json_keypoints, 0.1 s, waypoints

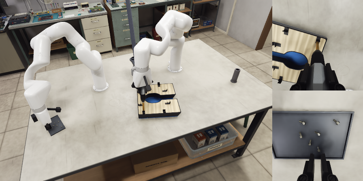R 373 -718 43, 1 -4 -100, 94 34 0, 12. L 480 -118 226, -2 0 -100, 0 -100 0, 29. Camera 1276 -384 923, -74 21 -64, 32 95 -6
{"right": {"points": [371.6, -712.9, 162.6, 358.1, -723.3, 42.7, 388.2, -712.5, 42.6]}, "left": {"points": [482.1, -117.5, 345.8, 479.5, -142.0, 225.9, 479.6, -93.3, 225.8]}}

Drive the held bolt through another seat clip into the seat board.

{"right": {"points": [372.0, -712.1, 162.8, 358.2, -722.3, 43.0, 388.4, -711.6, 42.9]}, "left": {"points": [480.9, -117.8, 340.9, 479.4, -129.0, 220.9, 479.4, -108.1, 220.8]}}
